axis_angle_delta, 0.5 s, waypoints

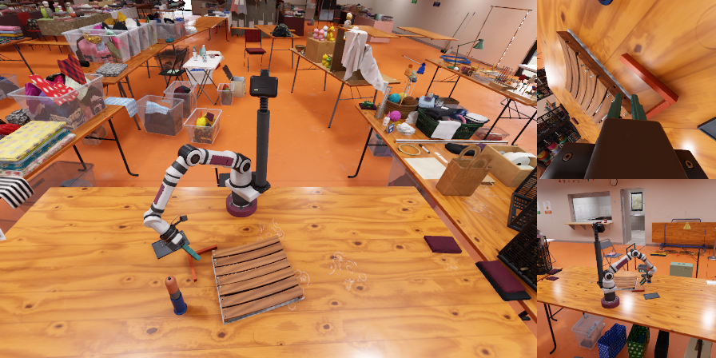R 382 130 65, -30 56 -77, -4 -82 -57, 16. Camera 667 728 979, -61 -50 -62, -66 75 5

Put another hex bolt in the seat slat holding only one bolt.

position: -0.8 -7.2 -0.8; rotation: -0.21 -0.56 0.80 40.3
